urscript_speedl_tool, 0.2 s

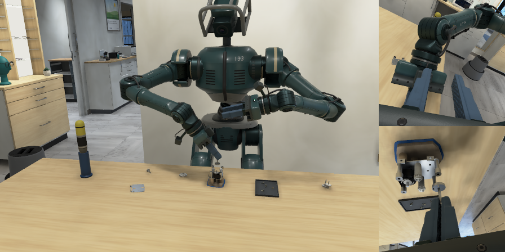R 93 434 1076, 60 80 -1, 1 0 100, 2. L 123 271 1082, -95 22 21, 16 -22 96, 30. Base. Camera 530, -1 28 96, 100 3 0

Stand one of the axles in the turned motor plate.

speedl(in_tool([0.011, 0.000, 0.006, 0.00, 0.00, 0.00]), a=5) # right
rq_move(255) # right
speedl(in_tool([0.000, 0.000, 0.000, 0.00, 0.00, 0.00]), a=5) # left
rq_move(185) # left
set_base([0.000, 0.000, 0.00])
